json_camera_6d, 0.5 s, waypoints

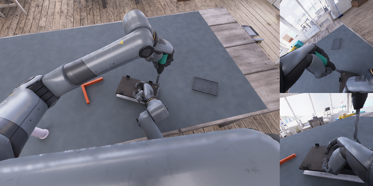R -27 -15 716, -70 2 71, 39 -82 41, 3, tips 17 32 108, 25 60 109, 6 44 75, -13 40 67. L 93 -126 565, 0 46 89, -92 34 -18, 25, tips 17 -26 123, 25 -68 125, 6 -68 124, -14 -61 121. Base. Camera 690, 0 -46 -89
{"right": {"position": [-0.027, -0.015, 0.716], "rotation": [-0.596, -0.567, -0.568, 0.395, -0.823, 0.408], "gripper": 0.003, "thumb": [0.017, 0.032, 0.108], "index": [0.025, 0.060, 0.109], "middle": [0.006, 0.044, 0.075], "ring": [-0.013, 0.040, 0.067]}, "left": {"position": [0.093, -0.126, 0.565], "rotation": [0.382, 0.819, -0.428, -0.924, 0.338, -0.177], "gripper": 0.025, "thumb": [0.017, -0.026, 0.123], "index": [0.025, -0.068, 0.125], "middle": [0.006, -0.068, 0.124], "ring": [-0.014, -0.061, 0.121]}, "base": [0.000, 0.000, 0.000]}

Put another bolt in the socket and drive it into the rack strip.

{"right": {"position": [0.008, -0.019, 0.678], "rotation": [-0.595, -0.636, -0.491, 0.497, -0.771, 0.397], "gripper": 0.003, "thumb": [0.017, 0.032, 0.108], "index": [0.025, 0.060, 0.109], "middle": [0.006, 0.044, 0.075], "ring": [-0.013, 0.041, 0.067]}, "left": {"position": [0.094, -0.149, 0.553], "rotation": [0.382, 0.818, -0.429, -0.924, 0.338, -0.178], "gripper": 0.010, "thumb": [0.023, -0.066, 0.105], "index": [0.023, -0.044, 0.116], "middle": [0.006, -0.054, 0.118], "ring": [-0.014, -0.061, 0.121]}, "base": [0.000, 0.000, 0.000]}
